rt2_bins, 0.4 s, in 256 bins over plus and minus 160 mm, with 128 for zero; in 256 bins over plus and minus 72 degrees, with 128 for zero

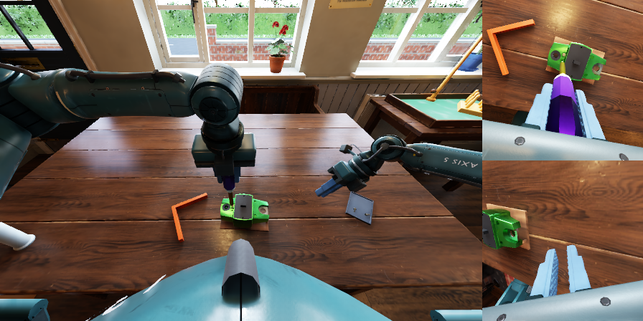R 420 -262 107, -1 51 -86, 22 -84 -50, 14. L 362 30 250, 17 0 -99, 2 -100 1, 28. Base. Head 0 43. Camera 112 0 538, 73 0 -68, 0 -100 0

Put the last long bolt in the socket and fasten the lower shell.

0 122 54 122 94 132 78 223 128 128 128 128 128 128 252 128 128 128 128 128
